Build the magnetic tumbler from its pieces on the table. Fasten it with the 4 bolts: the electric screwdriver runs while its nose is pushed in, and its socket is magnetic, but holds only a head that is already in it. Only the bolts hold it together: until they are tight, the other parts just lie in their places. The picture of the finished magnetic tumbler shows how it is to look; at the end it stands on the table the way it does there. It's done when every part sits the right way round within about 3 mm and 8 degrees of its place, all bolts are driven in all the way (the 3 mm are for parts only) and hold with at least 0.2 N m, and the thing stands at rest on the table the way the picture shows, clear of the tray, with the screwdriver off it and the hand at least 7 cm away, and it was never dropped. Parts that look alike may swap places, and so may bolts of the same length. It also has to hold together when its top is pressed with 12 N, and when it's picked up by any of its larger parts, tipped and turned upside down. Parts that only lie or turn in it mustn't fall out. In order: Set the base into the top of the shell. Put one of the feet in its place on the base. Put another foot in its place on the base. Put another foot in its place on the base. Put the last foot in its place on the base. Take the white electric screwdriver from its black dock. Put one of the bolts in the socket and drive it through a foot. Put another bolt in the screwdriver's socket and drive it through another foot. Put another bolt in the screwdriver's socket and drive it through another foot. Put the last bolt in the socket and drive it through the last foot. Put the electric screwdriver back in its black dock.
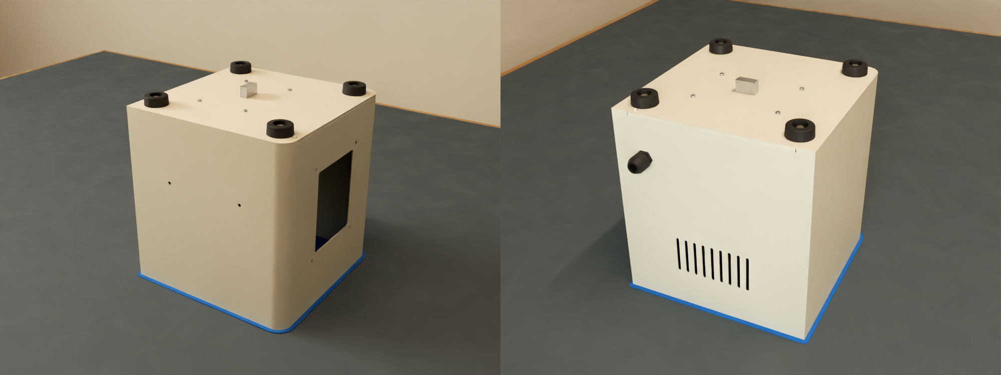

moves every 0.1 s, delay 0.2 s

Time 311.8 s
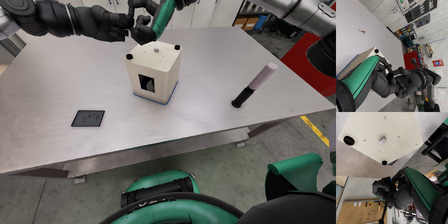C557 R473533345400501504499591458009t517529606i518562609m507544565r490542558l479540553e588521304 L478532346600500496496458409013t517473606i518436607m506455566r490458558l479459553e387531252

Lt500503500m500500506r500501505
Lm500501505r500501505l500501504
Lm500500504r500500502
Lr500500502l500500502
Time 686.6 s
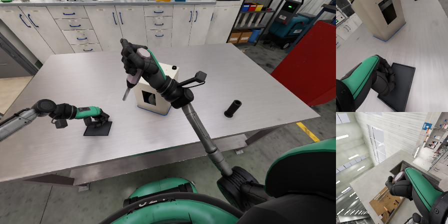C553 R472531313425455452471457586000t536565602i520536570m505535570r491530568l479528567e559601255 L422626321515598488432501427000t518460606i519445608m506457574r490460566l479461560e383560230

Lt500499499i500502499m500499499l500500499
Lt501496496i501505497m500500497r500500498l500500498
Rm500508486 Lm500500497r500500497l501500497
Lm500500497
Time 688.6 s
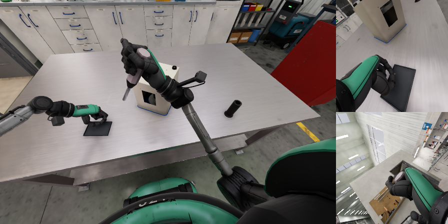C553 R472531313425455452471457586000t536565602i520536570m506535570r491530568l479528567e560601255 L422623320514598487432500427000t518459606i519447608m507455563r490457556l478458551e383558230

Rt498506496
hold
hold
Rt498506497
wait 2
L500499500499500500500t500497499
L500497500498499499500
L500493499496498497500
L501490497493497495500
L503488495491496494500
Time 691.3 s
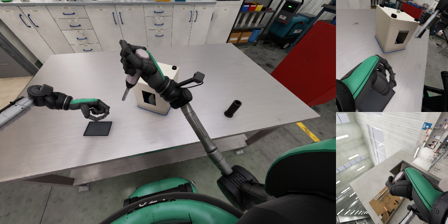C553 R470533315425455452471457586000t536565601i520536570m505535570r491530568l479528567e559601257 L435605319565559452450486415000t518459606i519447608m507455563r490457556l478458551e388562240

R481514508 L505498513493495491500
R481516508 L505498513493495490500
R481516508 L504498514493496490500
R484515506e488498503 L504499514493496491500
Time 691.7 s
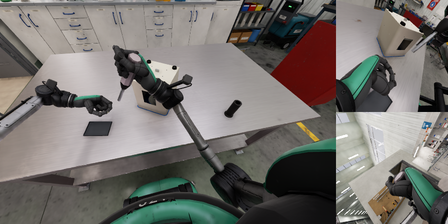C553 R463538318425455452471457586000t536565602i520536570m505535570r491530568l479528567e551601257 L437604324574546451453484413000t518459606i519447608m507455563r490457556l478458551e393565246

R488512504t498507496i501506483r499510483e495498504 L506500513494496491500
R492509502e500499506 L506501509495496492500
R495505501 L504501504497497495500
R498502500e504499504 L502501501498499497500
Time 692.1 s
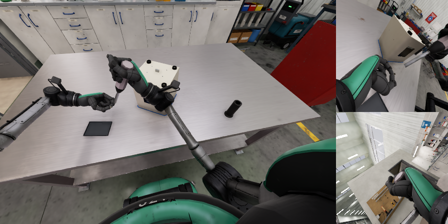C553 R457544320425454452471457586000t536565602i520536570m505535570r491530568l479528567e548600259 L439603330582530452456482412000t518459606i519447608m507455563r490457556l478458551e398568251

R499500500m500508485l498512480 L502500500
hold
hold
hold
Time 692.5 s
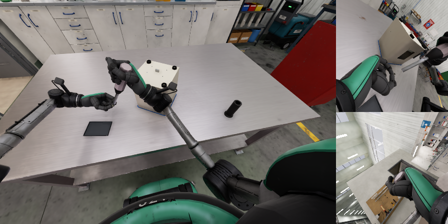C553 R456546321425455452471457586000t536565602i520536570m505535570r491530568l479528567e548600260 L440603331584526453456482412000t518459606i519447608m507455563r490457556l478458551e399568252

hold
R500499499
hold
Rl499513480
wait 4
Rl498512480
hold
hold
Rr499510482
Ri500506482
hold
hold
hold
Rm500508486
hold
L501499499501498500500i500505496
L501499499502496500500
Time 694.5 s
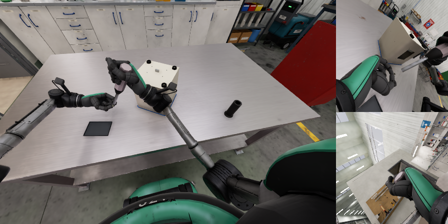C553 R456546321425455452471457586000t536565602i520536570m506535570r491530568l479528567e548600260 L440604331584526453456482412000t518459606i519447608m507455563r490457556l478458551e399568252

Ri501506482 L500498499504493500500e490500485
L500498498505491499500i501505497
L501498497506490499500
L502498498506489499500
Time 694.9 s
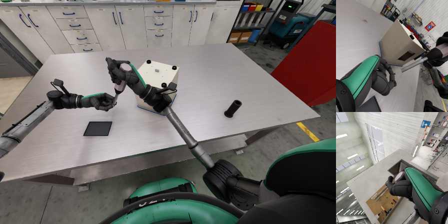C553 R456546321425455452471457586000t536565602i520536570m506535570r491530568l479528567e548600260 L441603331588528462465486407000t518459606i519447607m507455563r490457556l478458551e395569246

L501497499506489499500
L501498499506489498500t500497499
L502498499506489498500
L502498498506489499500
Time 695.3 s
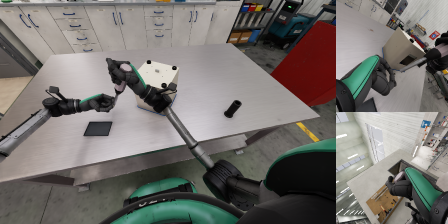C553 R456546321425455452471457586000t536565602i520536570m506535570r491530568l479528567e548600260 L441603332593529480480495402000t518459606i519447607m507455563r490457556l478458551e392571236

L501497498506489499500
L502498498506490499500
L502498498506490499500
L502498498506489499500
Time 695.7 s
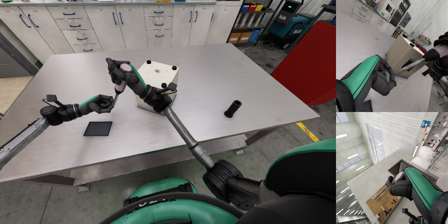C553 R456546321425455452471457586000t536565602i520536570m506535570r491530568l479528567e548600260 L442602332596529497496505400000t518459606i519447607m507455563r490457556l478458551e391573227

L502498498506489499500
L502497498506489498500
L502498499505491499500e509513485
L502499499504494499500
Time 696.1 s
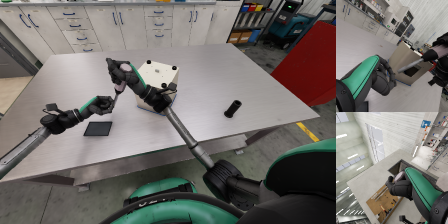C553 R456546321425455452471457586000t536565602i520536570m506535570r491530568l479528567e548600260 L443601332595528513510512401000t518459606i519447607m507455563r490457556l478458551e392575219

L501499500503496499500
L500499500
L501500499500500500500
Ri501506483
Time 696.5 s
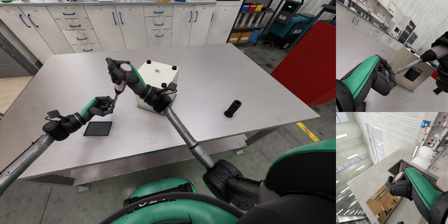C553 R456546321425455452471457586000t536565602i520536570m506535570r491530568l479528567e548600260 L443601332594526523519517403000t518459606i519447607m507455563r490457556l478458551e394579216

hold
L500499500
hold
hold
hold
hold
Rr498510483
hold
hold
Rt498508495
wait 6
Rt498507496
Rr499510483 L500499500500500499500i501505496
L500499500501501496500t500495498i502507495
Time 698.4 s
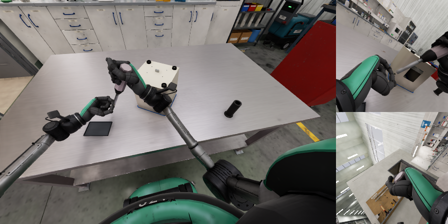C553 R456546321425455452471457586000t536565602i520537570m506535570r491530568l479528567e548600260 L443601332594526522518517403000t518459606i519447607m507455563r490457556l478458551e394579216

L499498499502501493500e512514500
L499498499502501491500
L501498499501502491500e516515501
L501499500501502493500t501493496i499504498
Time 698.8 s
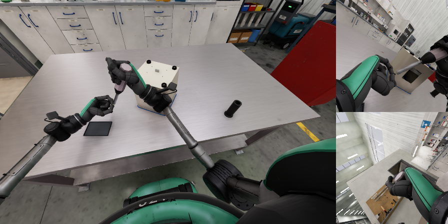C553 R456546321425455452471458586000t536565602i520537570m506535570r491530568l479528567e548600260 L443599332597515521519517403000t518459606i521449606m507455563r490457556l478458551e398583216

L502500500501501495500
L502498500i499505498e508507500
hold
L501498499
